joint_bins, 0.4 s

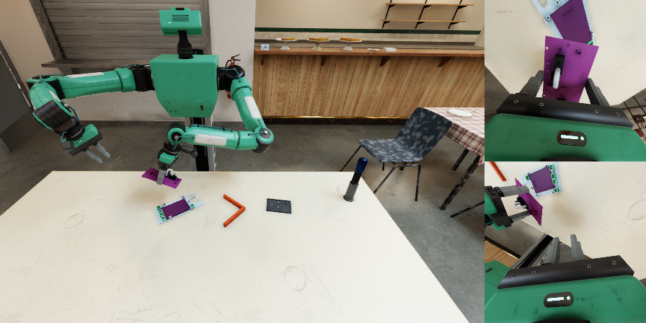R joints 94 47 -92 89 -65 92 11, 592 -242 1046, -27 28 -92, 48 -79 -37, 22. L joints 60 21 -70 106 59 -82 -19, 546 -49 917, 18 -35 -92, 97 -6 21, 85. Torso joints 649. Base. Camera 1297 273 1510, -83 2 -56, 1 100 1

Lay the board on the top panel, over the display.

138 138 117 147 83 121 134 51 126 120 126 107 129 109 163 173 128 128 128 128
